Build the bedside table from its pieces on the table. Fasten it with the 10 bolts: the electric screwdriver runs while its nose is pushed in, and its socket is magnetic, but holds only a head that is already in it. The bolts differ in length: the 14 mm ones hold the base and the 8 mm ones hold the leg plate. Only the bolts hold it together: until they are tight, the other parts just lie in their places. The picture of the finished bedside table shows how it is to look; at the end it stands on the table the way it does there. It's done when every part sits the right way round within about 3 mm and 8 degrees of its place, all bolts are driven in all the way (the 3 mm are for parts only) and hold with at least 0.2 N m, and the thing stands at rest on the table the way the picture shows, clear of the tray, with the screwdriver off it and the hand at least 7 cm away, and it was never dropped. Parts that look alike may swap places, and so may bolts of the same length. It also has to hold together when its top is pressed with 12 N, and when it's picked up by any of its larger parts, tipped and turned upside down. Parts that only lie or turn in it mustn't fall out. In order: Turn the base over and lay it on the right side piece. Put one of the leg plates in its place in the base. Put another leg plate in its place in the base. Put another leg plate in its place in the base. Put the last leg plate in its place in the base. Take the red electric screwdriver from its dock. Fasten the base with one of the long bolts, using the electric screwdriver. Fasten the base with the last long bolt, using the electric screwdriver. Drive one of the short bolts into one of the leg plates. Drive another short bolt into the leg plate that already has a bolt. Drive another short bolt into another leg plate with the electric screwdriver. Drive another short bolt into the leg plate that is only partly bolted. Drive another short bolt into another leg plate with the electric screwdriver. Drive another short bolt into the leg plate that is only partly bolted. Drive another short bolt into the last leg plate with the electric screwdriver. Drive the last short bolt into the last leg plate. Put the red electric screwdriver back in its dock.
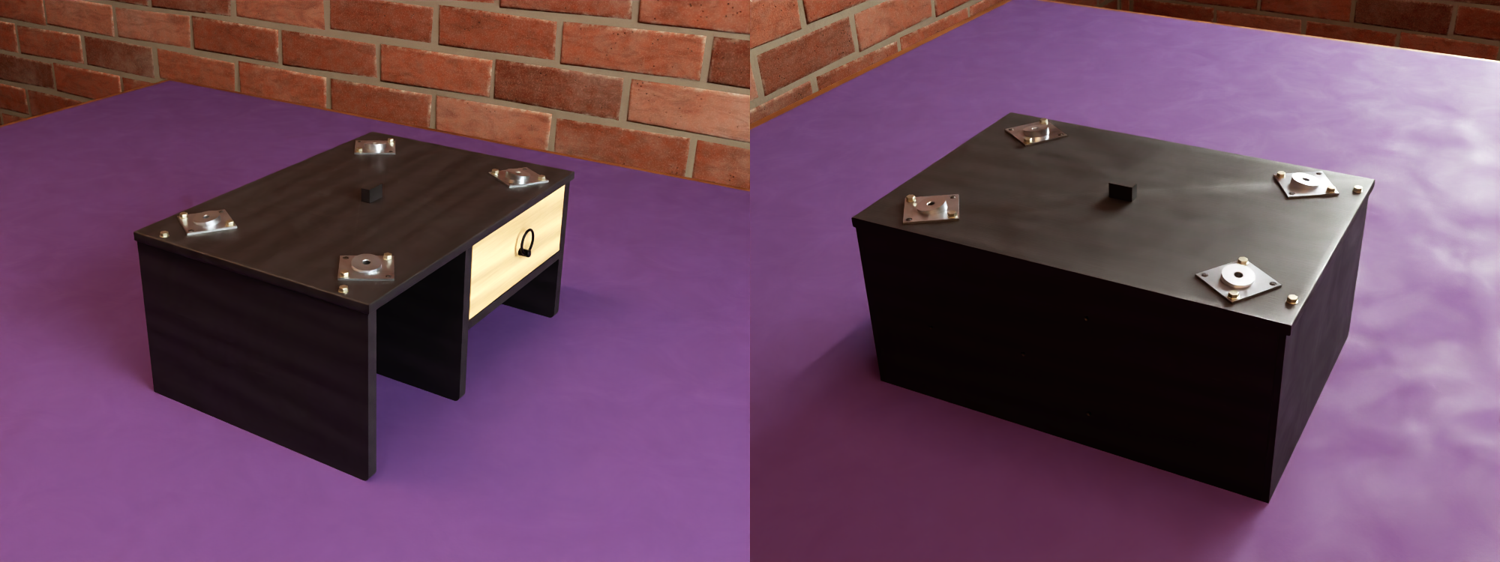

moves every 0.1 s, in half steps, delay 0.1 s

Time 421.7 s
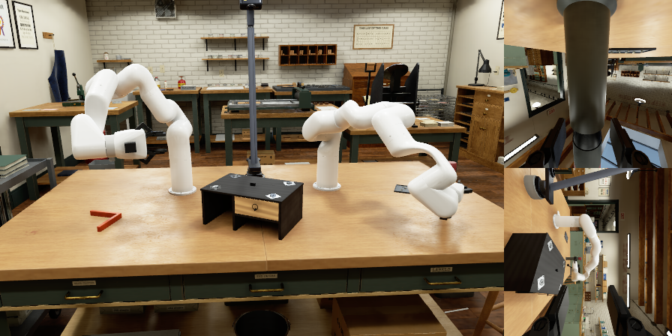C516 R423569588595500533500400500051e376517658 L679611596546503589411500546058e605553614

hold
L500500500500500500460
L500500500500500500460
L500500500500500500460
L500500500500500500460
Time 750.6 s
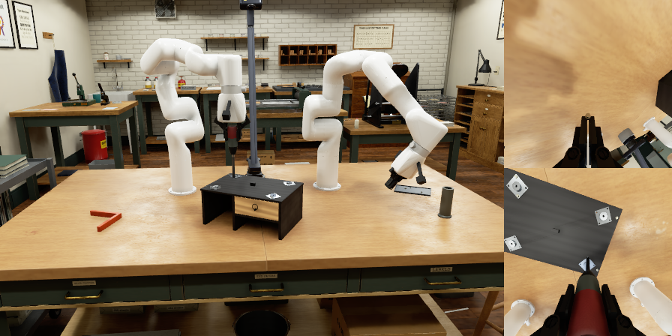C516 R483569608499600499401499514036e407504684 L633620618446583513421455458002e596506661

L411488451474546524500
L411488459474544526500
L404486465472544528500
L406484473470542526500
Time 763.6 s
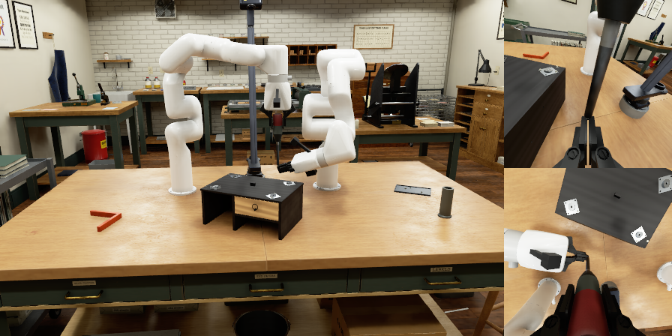C516 R525561627500600499400500501036e427502669 L529604627412534533530485594002e585502675

R500500500498402500500 L500498498486498505500
R500500500500396500500 L498496498488500505500
R500502502500390500500 L498498498488500505500
R500502502498388500500
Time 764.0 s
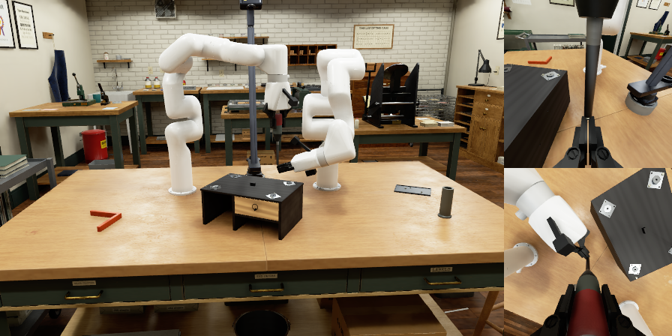C516 R525561627501600499425500434036e427502669 L529604627411534529530496595002e586502677

R500500500500392500500
R500498500500390500500
R500498500500402500500 L500498500
R502498502500456500500 L500498500
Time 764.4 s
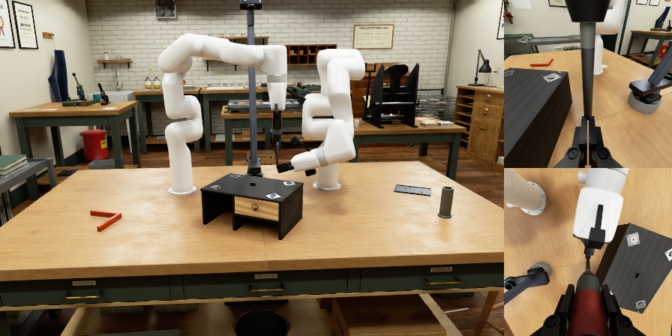C516 R525561627502600500499500400036e426502670 L528604627410534528530500595002e586502678

R500498500500512500500
R500500500500522500500 L500498498
hold
hold
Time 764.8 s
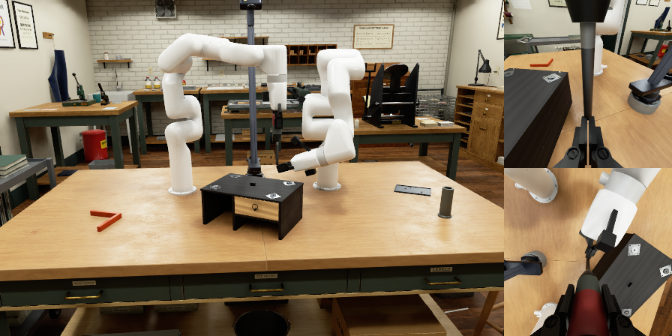C516 R525561627502600500510500401036e426502670 L528604627410534528530500595002e586502678

R500500500500500500500 L500498500
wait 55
L500500500500500500514
L500500500500500500504
R500498500 L504498498
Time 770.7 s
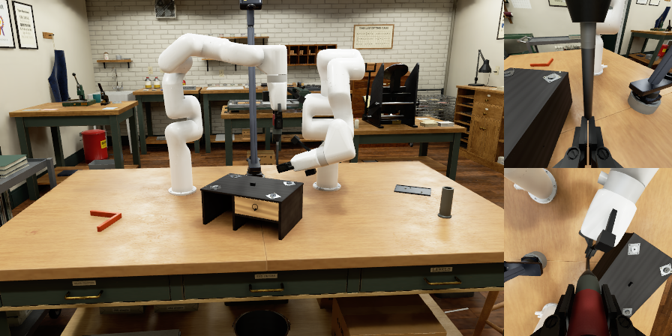C516 R525561627502600500510500401036e426502669 L528604627410534528530500595005e586502678

R502490494 L512500497
R505484484 L527502490500500498500
R511484465 L546502481504500496500
R516490443 L562504471509496491500
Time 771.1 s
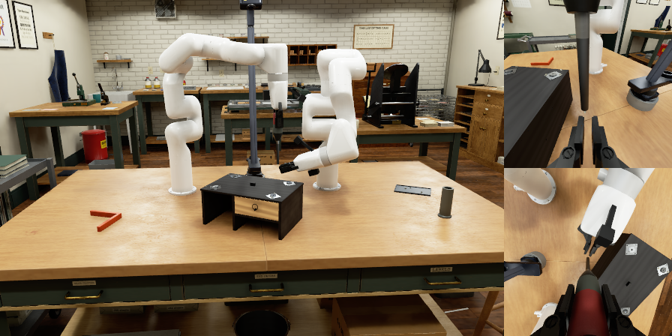C516 R526559625502600500510500401036e427502669 L533604625411535528530499595010e586502677

R522498425 L573510463517492483500
R524502416 L580512456524488476500
R525506412 L584516452526486470500
R525506412 L588518454528484468500
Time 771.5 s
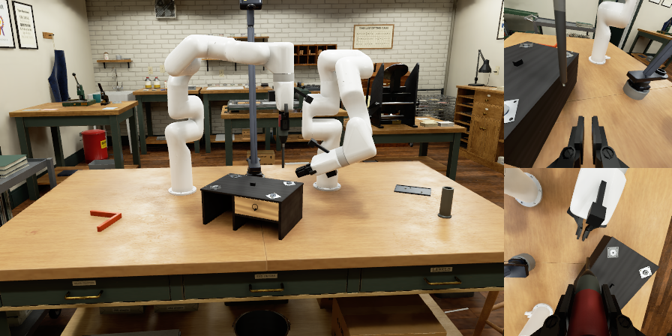C516 R531560608502600500510500401036e435504660 L549606616414544527521482596010e587502672

R528506420 L591520463528482470500
R526506426 L599520467526480468500
R519508439 L600518473526480468500
R513510459e525516482 L602516480524478470500
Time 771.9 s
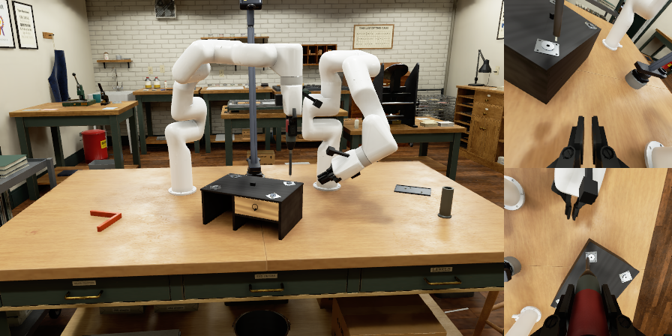C516 R536561591502600500510500400036e446510649 L570610608422558526500460591010e589503667

R509510483 L599514487522476470500
R504506494 L603514494522476468500
R500502498 L600518501522476470500
L596520509520474471500
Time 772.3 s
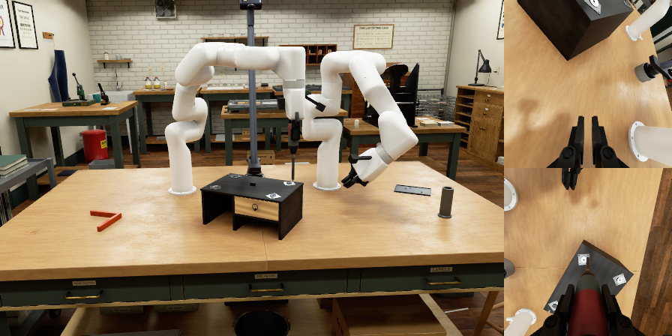C516 R537564587502600500510500401036e449512646 L592613606432570524474447581010e591504664

L601518516518472469500e502502494
L595516521518472471503
L594516531516472471500
L591516539514470473500
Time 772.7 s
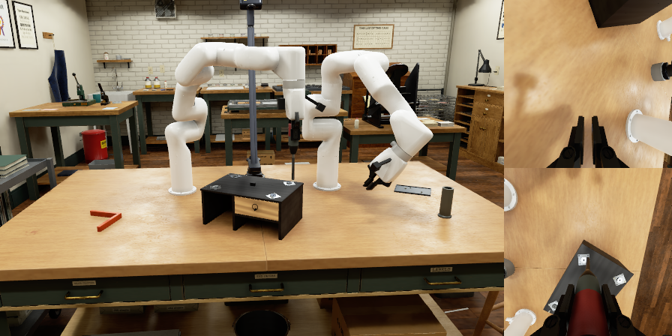C516 R537564587502600500510500401036e449512647 L613617610444580521446445564012e592505662

L591514547514470473494
L588514551514470473500
L582514554510468473500
L580516562510468473500
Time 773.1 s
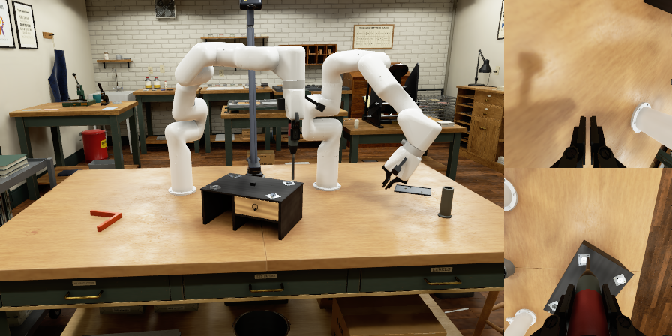C516 R537564587502600500510500401036e449512647 L633621620456588518423453543005e594504665

L577514568510468473500
L571514573508468475500
L566514577504466474500
L560516583504466474500
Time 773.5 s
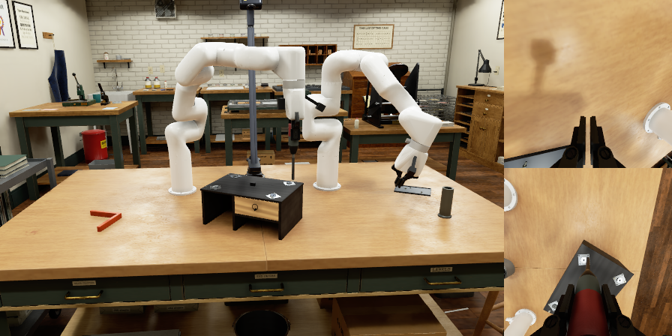C516 R537564587502600500510500401036e449512647 L650624635470594514407467519005e595503672

L552512582504468476500
L546512586504466476500
L539514591502466476500
L533516591500466478500
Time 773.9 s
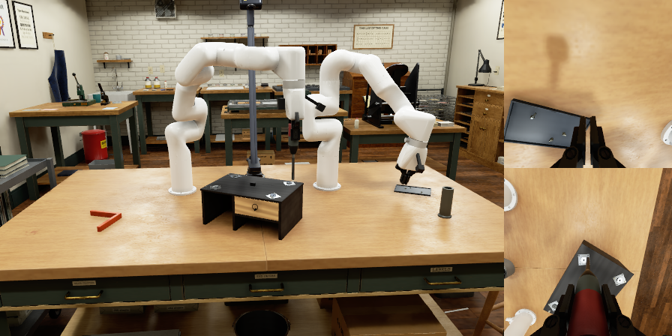C516 R537564587502600500510500401036e449512647 L661627654483598510402484493005e595503682

L529516588498468480500
L523520572499474482500
L516524551499482488500
L510524529501492492500
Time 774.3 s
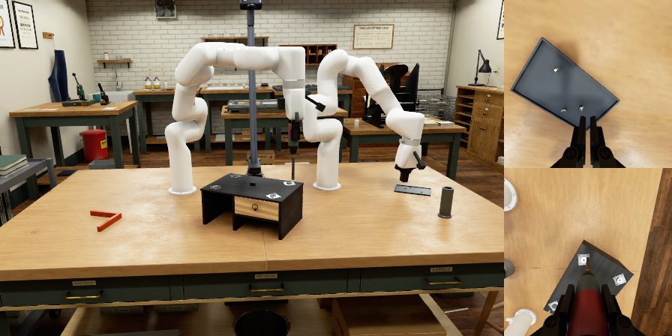C516 R537564587502600500510500400036e449512647 L667631671495600507404497471005e593503689

L505518514500496496500
L500512502
hold
L500502500
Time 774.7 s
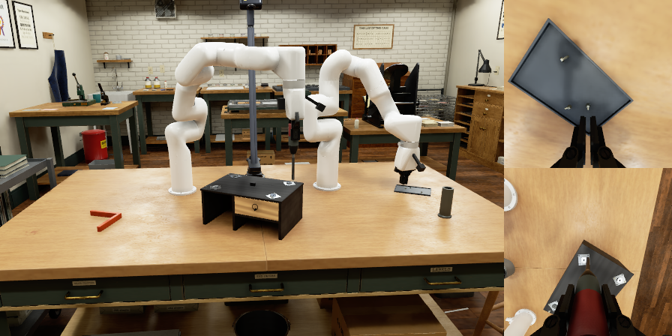C516 R537564587502600500510500401036e449512647 L668634674497600507405499468005e595503685

hold
hold
hold
hold
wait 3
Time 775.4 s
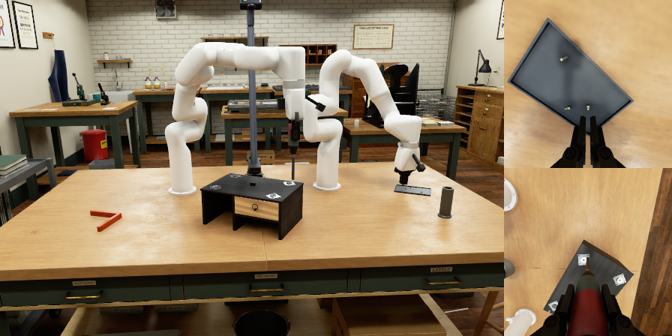C516 R537564587502600500510500401036e449512647 L668634674497600507405499468005e595503685

hold
hold
hold
hold
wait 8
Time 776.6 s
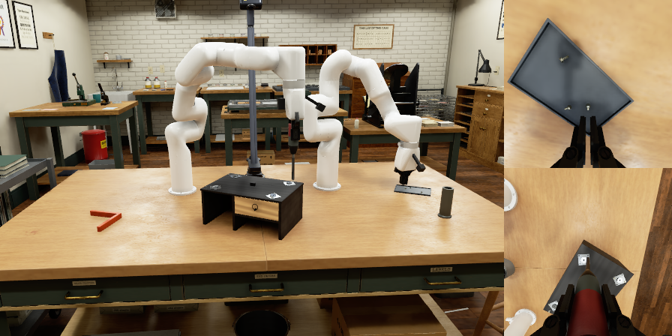C516 R537564587502600500510500401036e449512647 L668634674497600507405499468005e595503685

hold
hold
hold
hold
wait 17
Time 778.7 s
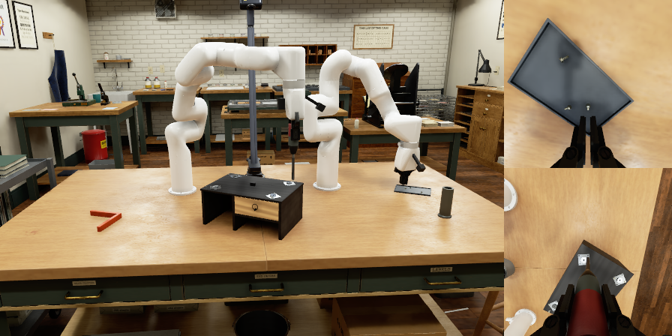C516 R537564587502600500510500401036e449512647 L668634674497600507405499468005e595503685

hold
hold
hold
hold
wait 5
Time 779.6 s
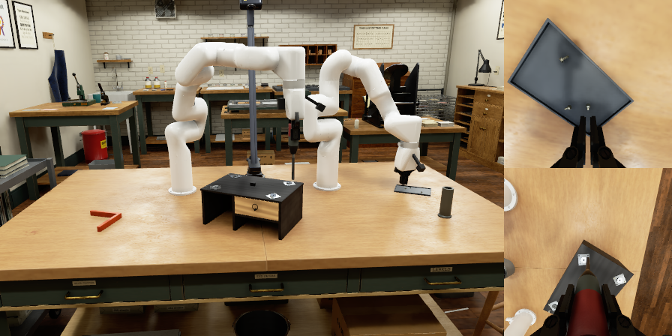C516 R537564587502600500510500401036e449512647 L668634674497600507405499468005e595503685

hold
hold
hold
hold
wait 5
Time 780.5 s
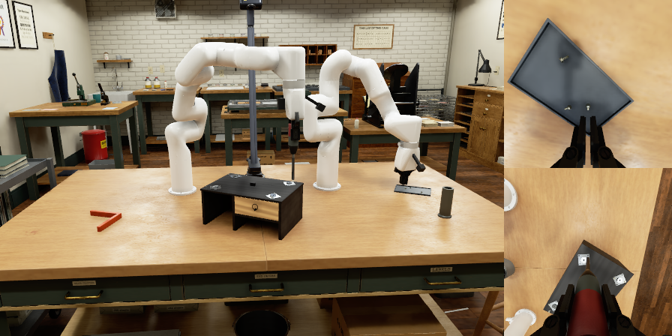C516 R537564587502600500510500401036e449512647 L668634674497600507405499468005e595503685

L500502500
R502502498 L500510500
R504504498 L498516500
R504508500 L498516500
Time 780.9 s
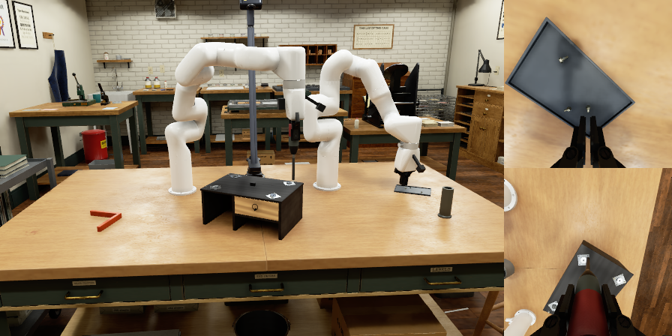C516 R538564586502600500510500401036e449512646 L668636674497600507405499468005e596503683

R504508502 L500512502
R502506502 L500510500
L500508500
R498498500 L500506500
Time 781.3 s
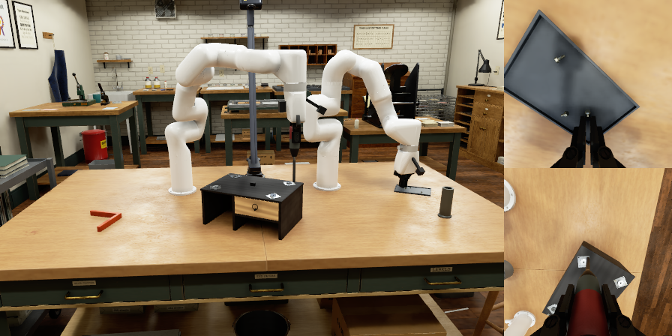C516 R538566587502600500510500401036e450513646 L668638674497600507405499468005e598503678

R498500498 L500506498
R500500496 L500504494
R502500496 L503502492
R504500500 L503502490
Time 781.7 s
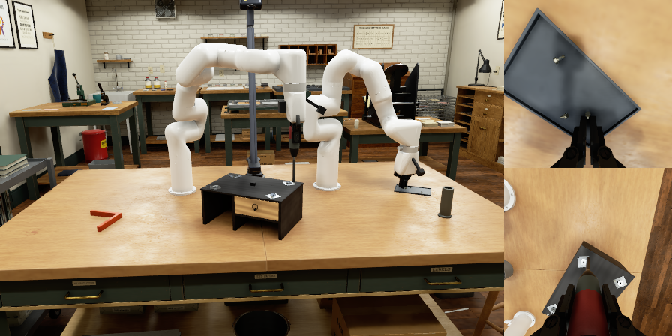C516 R538566586502600500510500401036e450513646 L668639674497600507405499468005e599503676

R504500504 L501504492
R502500504 L501502492
R498500504
R494500500 L500502494
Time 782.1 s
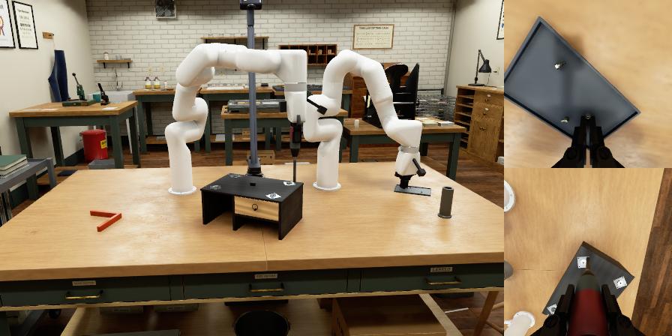C516 R539566587502600500510500401036e450513646 L669639673497600507405500468004e599504675

R494500496 L500502496500500500495
R498500494 L500502496
R504500494 L500502496
R506502500
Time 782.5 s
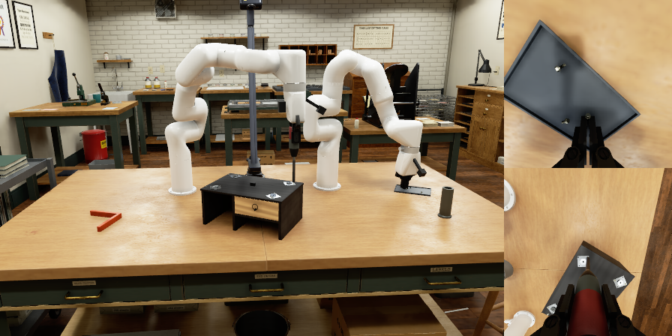C516 R538566586502600500510500401036e450513646 L669639672497600507405500468003e599504675

R504502504
R502504504
R498504502
R496504502
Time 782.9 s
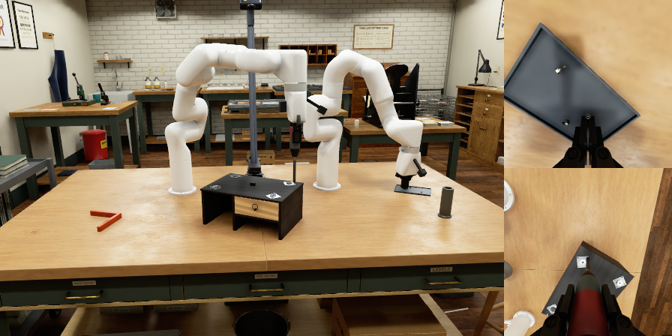C516 R539566586502600500510499401036e450513646 L669639672497600507405500468002e599504674

hold
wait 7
R500502500
R500500502
R500498502
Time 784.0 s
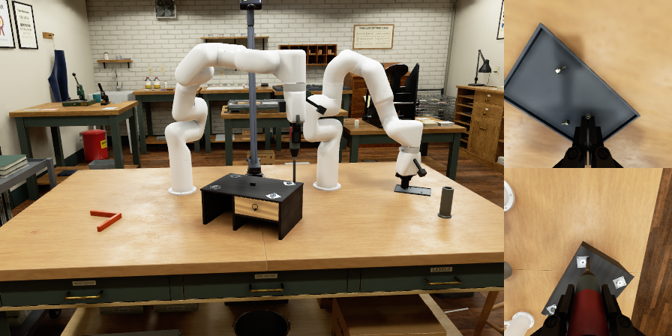C516 R538566586503600500510499401036e449512646 L669639672497600507405500468002e599504674

R500496502
hold
R500498500
hold
R498500500
